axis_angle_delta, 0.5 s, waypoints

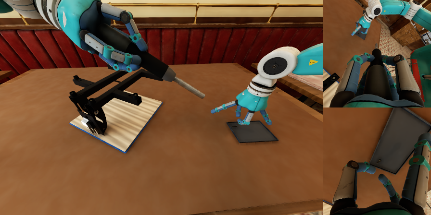R 495 -215 809, 0 0 -100, -100 9 0, 14, tips 0 -13 111, 96 0 109, 0 14 111, -96 0 109. L 363 107 1058, 0 -89 -45, 0 -45 89, 22, tips 0 17 122, 17 0 123, 0 -18 122, -17 0 123. Base. Head 12 42. Camera 158 18 1122, 73 16 -67, 21 -98 0

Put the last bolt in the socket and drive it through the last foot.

right position: -0.2 -0.2 -4.0; rotation: -0.01 0.04 1.00 4.6; gripper: 0.0; thumb: 0.0 0.9 -0.5; index: -0.8 0.0 0.6; middle: 0.0 -1.2 -0.8; ring: 0.8 0.0 0.6
left position: 0.0 0.0 0.1; rotation: -0.94 -0.32 0.07 0.1; gripper: 0.7; thumb: 0.1 -2.6 -1.8; index: -4.2 -0.5 -3.9; middle: 0.3 4.0 -3.2; ring: 4.0 -0.6 -3.4
base: 0.0 0.0 0.0
head: 0.1 -0.1
